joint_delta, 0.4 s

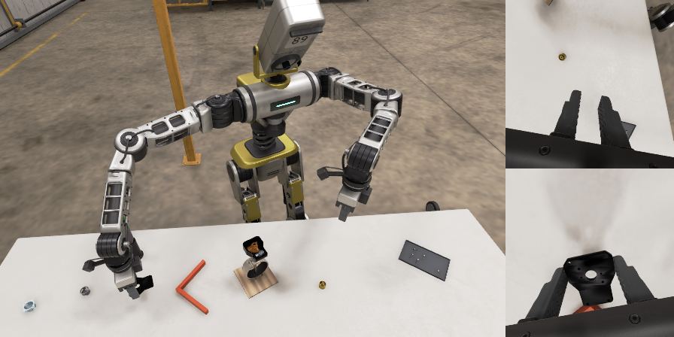R joints 87 86 -118 65 -76 62 69, 315 -642 85, 0 -1 -100, -100 6 0, 58. L joints 100 1 -96 61 -77 91 -88, 501 -29 283, -4 -1 -100, -54 84 1, 23. Torso joints 443. Base. Camera 896 -496 944, -69 32 -65, 44 90 -3

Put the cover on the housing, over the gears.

R525498549548448560270490 L500500500501500500500500
